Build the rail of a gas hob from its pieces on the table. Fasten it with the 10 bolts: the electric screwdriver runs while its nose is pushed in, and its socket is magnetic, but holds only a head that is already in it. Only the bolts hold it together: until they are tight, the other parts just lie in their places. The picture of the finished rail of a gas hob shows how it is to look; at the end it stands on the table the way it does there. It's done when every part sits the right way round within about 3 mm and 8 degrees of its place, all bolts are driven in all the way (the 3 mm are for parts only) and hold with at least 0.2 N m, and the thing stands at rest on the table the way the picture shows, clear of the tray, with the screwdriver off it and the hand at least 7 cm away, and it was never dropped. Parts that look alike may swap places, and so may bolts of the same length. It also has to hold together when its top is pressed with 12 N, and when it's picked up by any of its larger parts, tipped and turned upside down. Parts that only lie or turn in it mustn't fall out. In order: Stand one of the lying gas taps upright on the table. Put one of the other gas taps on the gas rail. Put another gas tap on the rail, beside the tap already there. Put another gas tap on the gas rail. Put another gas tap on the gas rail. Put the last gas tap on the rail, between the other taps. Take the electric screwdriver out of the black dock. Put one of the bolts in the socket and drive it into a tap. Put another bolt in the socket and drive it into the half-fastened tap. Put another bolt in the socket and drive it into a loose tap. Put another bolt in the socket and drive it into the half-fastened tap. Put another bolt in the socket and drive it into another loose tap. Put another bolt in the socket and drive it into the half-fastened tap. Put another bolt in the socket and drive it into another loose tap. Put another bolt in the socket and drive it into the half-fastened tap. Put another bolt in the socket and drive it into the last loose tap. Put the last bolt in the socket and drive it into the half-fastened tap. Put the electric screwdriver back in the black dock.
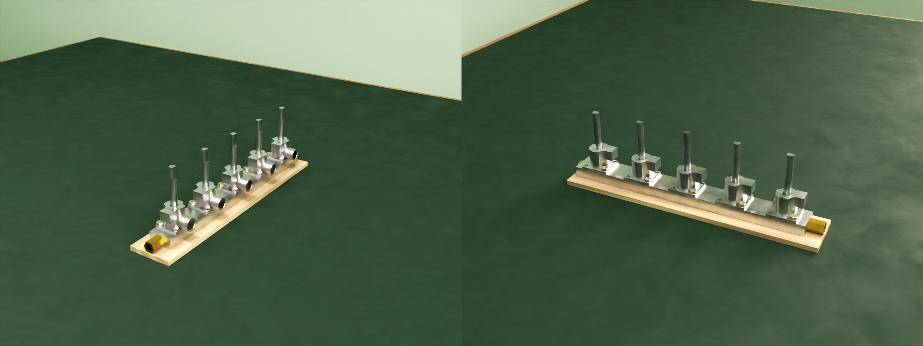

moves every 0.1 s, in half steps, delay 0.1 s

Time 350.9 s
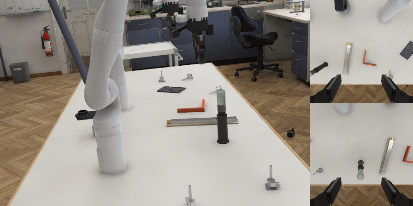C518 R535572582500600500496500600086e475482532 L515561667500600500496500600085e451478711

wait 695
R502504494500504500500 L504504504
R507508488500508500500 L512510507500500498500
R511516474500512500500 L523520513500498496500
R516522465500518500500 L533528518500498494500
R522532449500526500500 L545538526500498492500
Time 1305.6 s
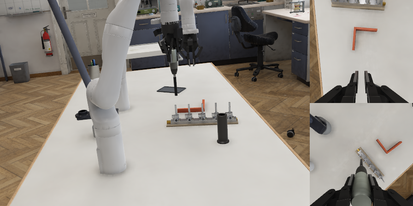C518 R515577633500600500574500568032e484485560 L538605720499598482400500506014e471492754

R562496417
R564498413
R566500413
R568500413
R564500415
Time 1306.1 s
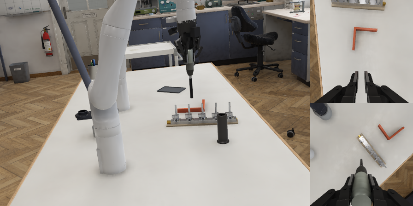C518 R532577611500600500574500568032e482484550 L538605720499598482400500506014e471492754

R560502415
R556502417
R554500424
R549498434
R541498448
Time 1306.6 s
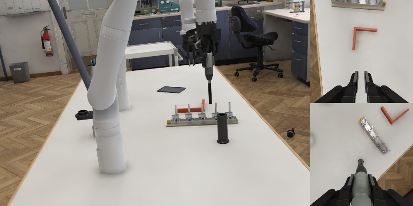C518 R547577590500600500574500568032e485484544 L538605720499598482400500506014e471492754

R532498461
R521496477
R513498485
hold
R502498498
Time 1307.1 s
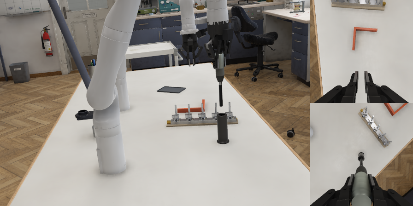C518 R553577582500600500574500567032e487485542 L538605720499598482400500506014e471492754

hold
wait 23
R500500500
R500506500
R500514500
R500526500
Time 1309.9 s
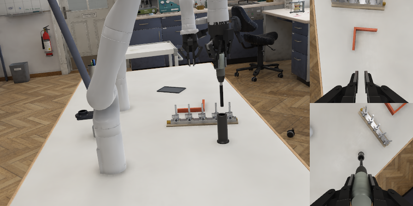C518 R553578582500600500574500567032e487485542 L538605720499598482400500506014e471492754

R500536500
R498542498
R498548498
R498556500
R496564502
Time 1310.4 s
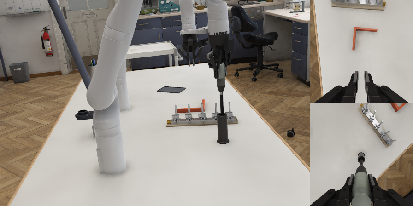C518 R553589582500600500574500567032e490487542 L538605720499598482400500506014e471492754

R496566502
R496562502
R498556502
R500548502
R500538500
